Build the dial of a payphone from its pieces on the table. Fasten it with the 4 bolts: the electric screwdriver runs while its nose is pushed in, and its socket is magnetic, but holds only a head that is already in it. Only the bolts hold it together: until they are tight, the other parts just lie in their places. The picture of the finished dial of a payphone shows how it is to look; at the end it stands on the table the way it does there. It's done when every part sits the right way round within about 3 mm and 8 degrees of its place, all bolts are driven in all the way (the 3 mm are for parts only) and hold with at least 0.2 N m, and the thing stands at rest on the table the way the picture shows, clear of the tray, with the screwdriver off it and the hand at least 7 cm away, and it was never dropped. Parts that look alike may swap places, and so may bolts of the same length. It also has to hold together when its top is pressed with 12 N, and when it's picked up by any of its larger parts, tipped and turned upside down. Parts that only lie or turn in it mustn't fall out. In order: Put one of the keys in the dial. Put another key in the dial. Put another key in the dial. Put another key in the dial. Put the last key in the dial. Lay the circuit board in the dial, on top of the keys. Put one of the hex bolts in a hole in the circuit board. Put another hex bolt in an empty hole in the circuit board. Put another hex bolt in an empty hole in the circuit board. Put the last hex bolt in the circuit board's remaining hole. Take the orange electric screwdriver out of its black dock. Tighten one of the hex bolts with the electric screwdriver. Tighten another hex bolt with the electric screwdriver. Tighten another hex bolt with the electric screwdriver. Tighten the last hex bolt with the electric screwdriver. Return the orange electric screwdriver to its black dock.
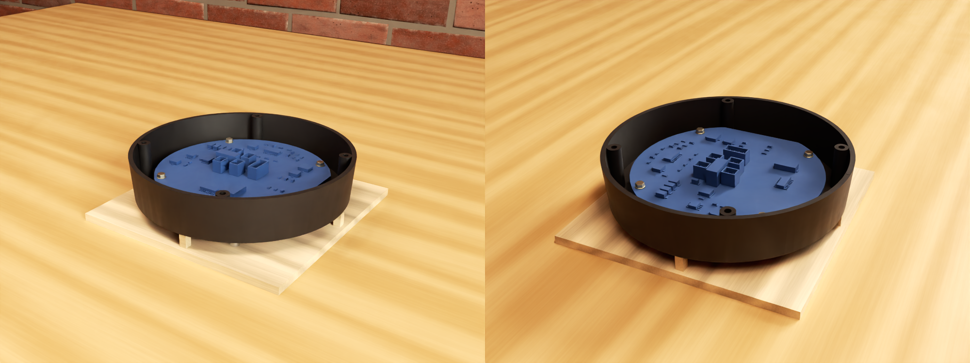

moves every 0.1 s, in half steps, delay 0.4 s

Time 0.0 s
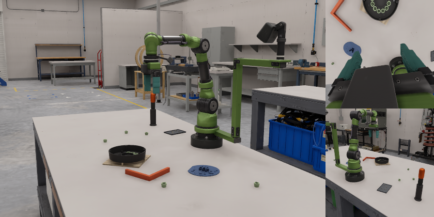C510 R488548637500600500460500592094e547496687

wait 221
R500498497500498500500
R500498493500496500460
R503508483500490500460
R506522471501482502460
R508536457501470502500
R510548446500460503460
R511554440500452503469
R510554439501446502500
R510552439502442503500
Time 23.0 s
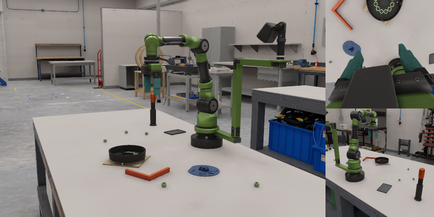C510 R488550633500600500453500588078e545497686

R506552441501440504500
R505552442501440502500
R506550441502440503500
R506550444502440503500
R504548445502440503500
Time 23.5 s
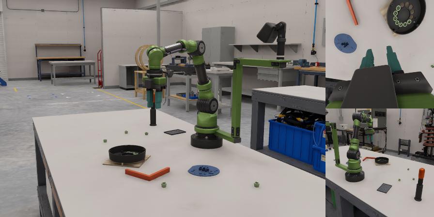C510 R491564617497600501418497557033e540500678

R506548444504440502500
R506548444504440502500
R503548443504440502500
R505548439504440502500
R506548441505442504500
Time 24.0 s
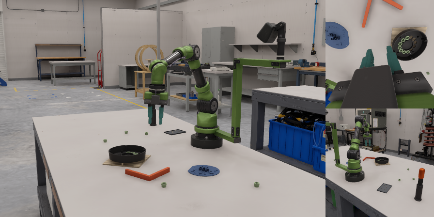C510 R492578602494600501400494503033e533506667

R508548440505442504500
R507548438504442502500
R507550435504442502500
R507552435507444502500
R510554433507446502500
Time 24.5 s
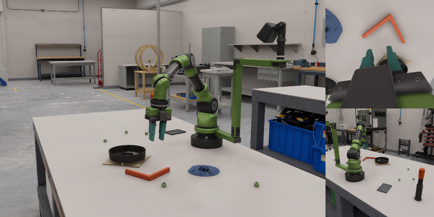C510 R494592586491600502415494448033e527516654

R510552439504452502500
R507548445504458502500
R506542454504468502500
R504534462503476500500
R504526472500482500500
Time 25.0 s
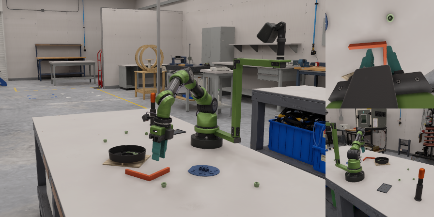C510 R496606568488599503454497411033e525533639

R504522482500488500500
R501514492501494502500
hold
R499500498
hold
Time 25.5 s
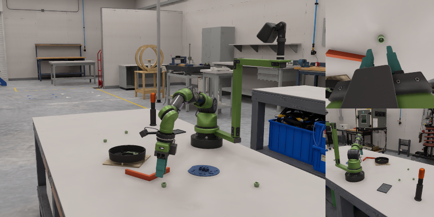C510 R498616556487599502481500402033e528552629

hold
hold
hold
hold
hold
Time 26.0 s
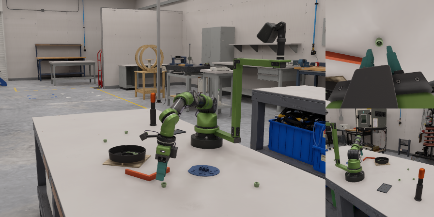C510 R498618555486599503484500401033e529555628

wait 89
R502502499500498503500
R502504499500494510500
R500506497501490519500
R500508497502488523500
R500506497502488523500
R502506499501490519500
R502506499501492514500
R500508500501496509500
R500508500501498504500
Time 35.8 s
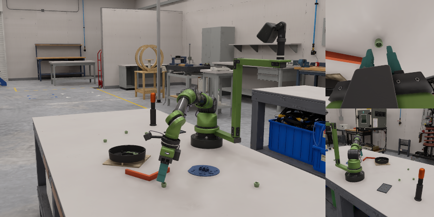C510 R498620555474597502490500400033e531551628

R500510500
R500508500
hold
hold
R500500500500500500478
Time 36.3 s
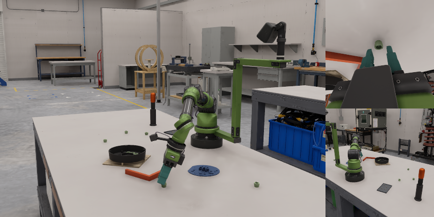C510 R498622554463593501496500400033e534548628

hold
hold
hold
hold
hold
hold
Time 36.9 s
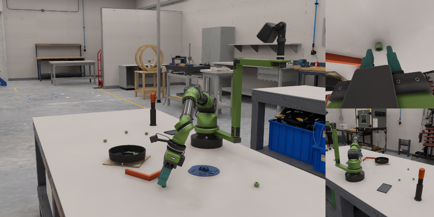C510 R498623554463593501497500400028e534549627

R500500500500500500492
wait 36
R500494503500502500500
R496480508
R488468521500504500500
R476466542500506500500
R466468562502508499500
R458474578502510499500
R452480587500514500500
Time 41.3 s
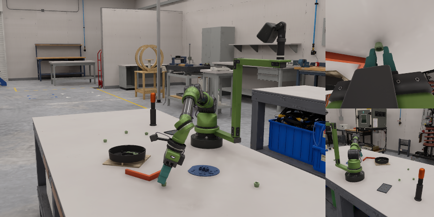C510 R498621555463593501496500400019e534547628

R452484590500516500500
R450486591502516499500
R450488591502516499500
R451488593502516499500
R450486594502516499500
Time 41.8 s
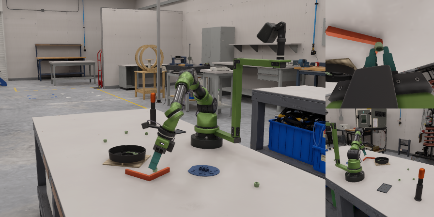C510 R488613573463593504487499401019e528530640

R450486594500516500500
R451488593500516500500
R453488591500516500500
R450488591501516502500
R450490591501516502500
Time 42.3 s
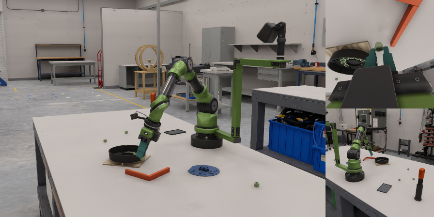C510 R475609598465593510472500404019e524518654

R452492590502514499500
R456496582500512500500
R462500573501510502500
R470504557501508502500
R480514540
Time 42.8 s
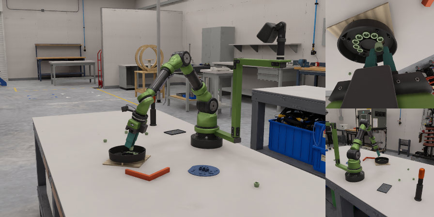C510 R461606623466593515458500409019e522512666

R486524525500502500500
R494534512
R500538503
R502532499
R502524499
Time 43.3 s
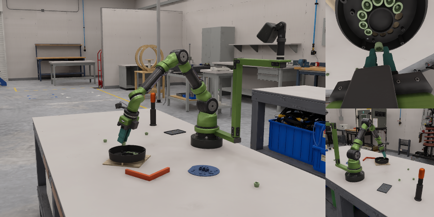C510 R452607641467593518451500413019e519510673

R500518500
R500512500
hold
hold
hold
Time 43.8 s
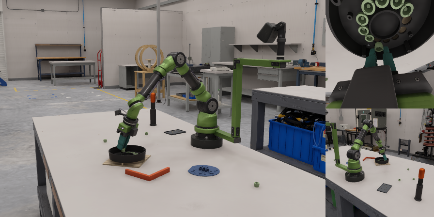C510 R451616642467593518450500413019e516513671

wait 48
R503502500
hold
R503502500
R503502500
R501504502
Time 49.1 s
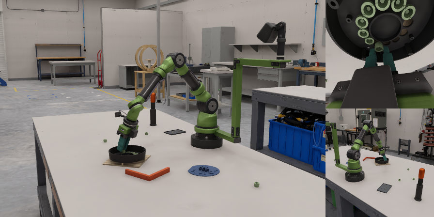C510 R451617642468593518450500413019e515514670

R500506500
R500508500
R500508500
R500510500
hold
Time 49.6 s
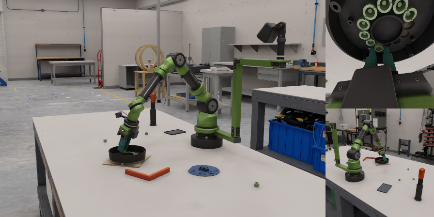C510 R452618643468593518450500413019e515514670

hold
R500500500
hold
hold
hold
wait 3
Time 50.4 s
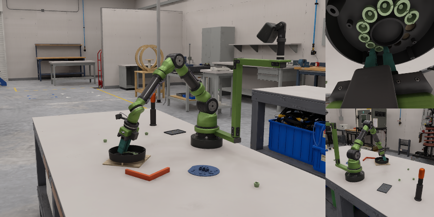C510 R452620643467593518450500413019e515515670

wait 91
R500500500500500500514
R500500500500500500506
hold
hold
hold
hold
R500494500
R500478500
R498464501500500500508
R498458504500502500500
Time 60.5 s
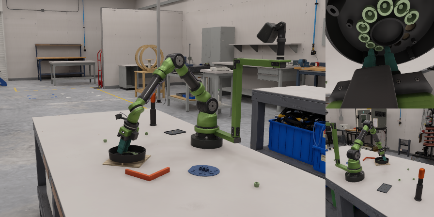C510 R452620643467593518450500413025e515515670

R495464511500504500500
R487474527502510499500
R477486547502516499500
R468494568502524499500
R461500583502532499500
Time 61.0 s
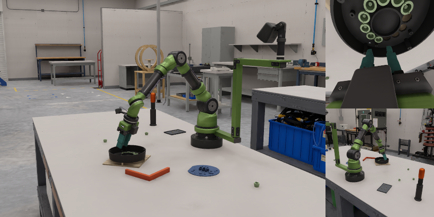C510 R451612643468593519450500414033e517512672

R457506591503536498500
R460510594506540498500
R460510594506544501500
R459510592507544502500
R460510591510544503500
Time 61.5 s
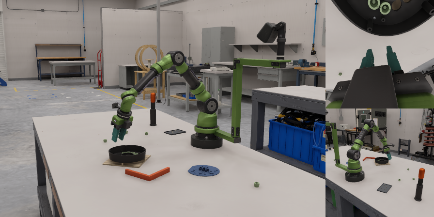C510 R444609660474593526432502426033e515512676

R459510590511542505500
R459510590510540507500
R461510588510538507500
R465512578509532506500
R470514567509524506500
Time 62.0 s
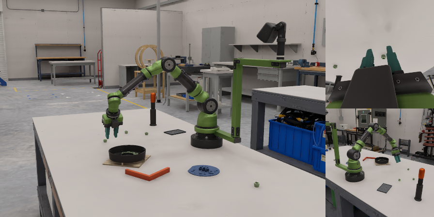C510 R432612685487590541408505460033e505519679

R476514555508518504500
R481512539505512504500
R487512527502508503500
R490514517501506502500
R496516508
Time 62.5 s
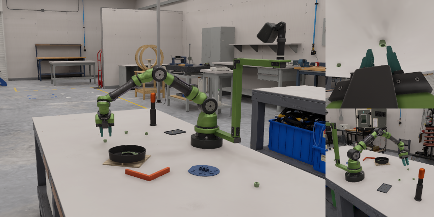C510 R423616707496586551401502489033e495530682

R498512501
hold
hold
hold
hold
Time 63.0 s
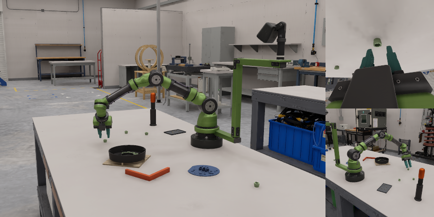C510 R420619712498585553400500496033e491536684

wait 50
R503504500
R504508502
R504510502
R501510502
R500508500
R500506500
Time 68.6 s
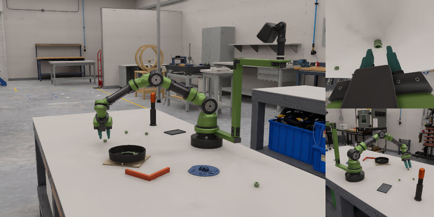C510 R420620712498585553400500496033e491536684

hold
hold
R500500500500500500478
hold
hold
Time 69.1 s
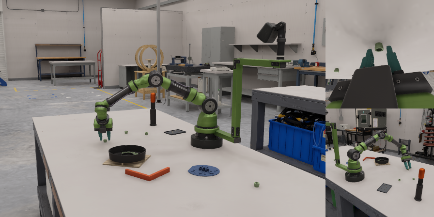C510 R421622712498585553400500496033e491537684

hold
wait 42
R500492497498502501500
R502476493497506502500
R512466479495514504500
R521466457492524503500
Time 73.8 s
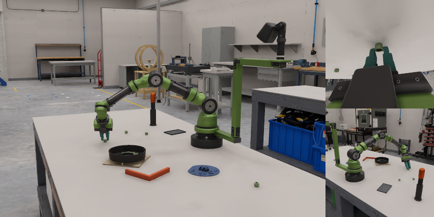C510 R421622712498585553400500496019e491537684

R530470436488536504500
R537476421486546505500
R537480416486552505500
R539482417487556502500
R539486417490558500500
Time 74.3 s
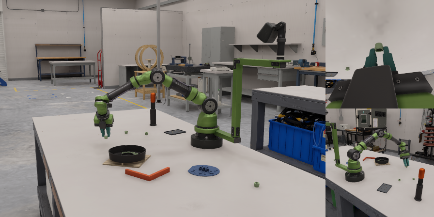C510 R424615706503587548400498510019e493533683

R539488417492558499500
R536488417492560496500
R536486417495560494500
R535488415499558491500
R533488414500558490500
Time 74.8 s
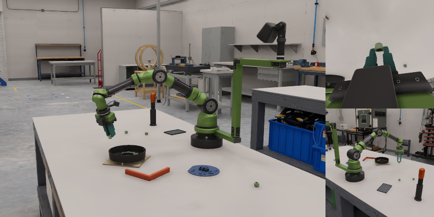C510 R434610683521592532418498557019e495532677

R535488415502556489500
R535490412503552488500
R533494416505546486500
R529498424505536486500
R521504440503528490500
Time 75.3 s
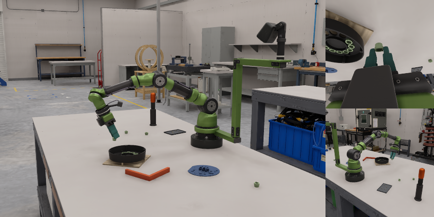C510 R444607659540591513462504592019e495537671

R515514457502520493500
R509526476502512496500
R503536490
R500538497
R500532500
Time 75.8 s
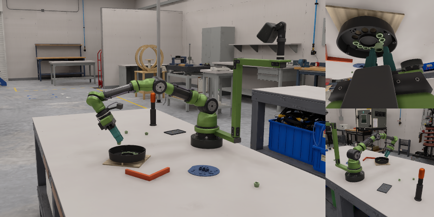C510 R452606639552586500497502600019e494543665

R500524500
R498516501
R498510501
hold
hold
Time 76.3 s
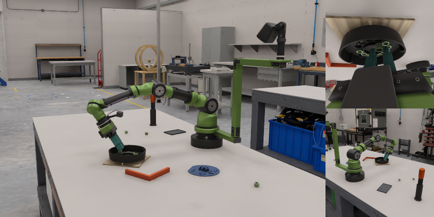C510 R452615637553585499500501600019e493547664

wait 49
R500502500
R500504500
R500504500
R500504500
R500506500
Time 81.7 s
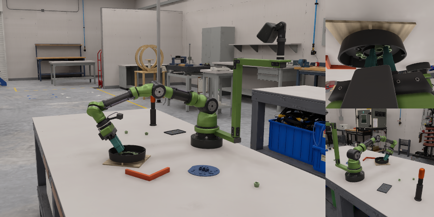C510 R452617637553585499500501600019e493548663

R500506500
R500506500
R500508500
R500506500
hold
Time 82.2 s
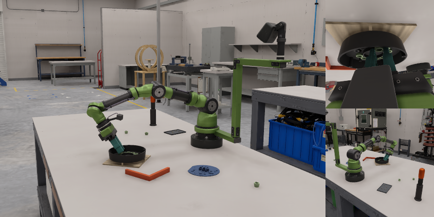C510 R452618637553585499500501600019e493549663

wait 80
R500500500500500500515
R500500500500500500506
hold
hold
hold
hold
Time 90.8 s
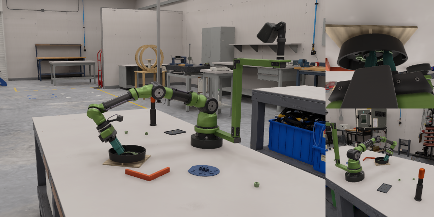C510 R452619637553585499500501600019e492550663

hold
R500490500
R500472500500500500508
R501460504
R504458512
R511464532
R520470555
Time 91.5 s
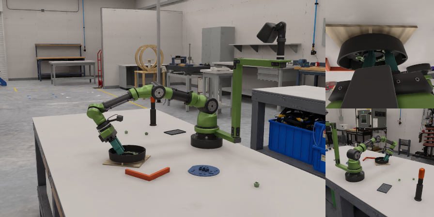C510 R452619637553585499500501600025e492549663

R527476574
R535478588
R538480596
R536482597
R536484597
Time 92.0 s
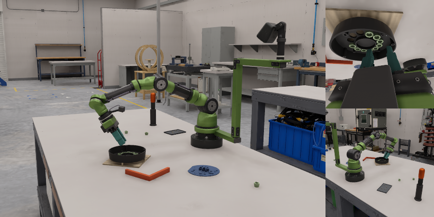C510 R455609644552585499500501600033e496538666

R539484598
R539486598
R538486599
R538484599e524472529
R538484599
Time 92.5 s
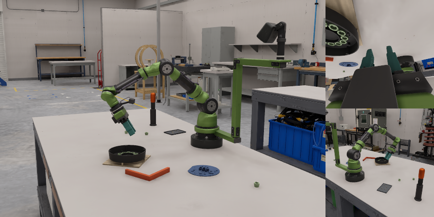C510 R464603670552585499500501600033e504521677

R536486597
R535486598
R536484597
R539486598
R539486598
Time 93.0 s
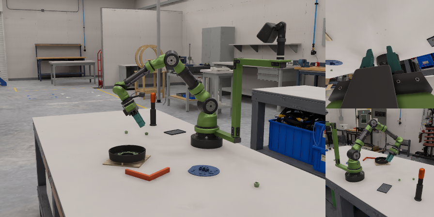C510 R475599696552585499500501600033e512512686

R536486597
R535486596
R536486593
R533486585
R528488572
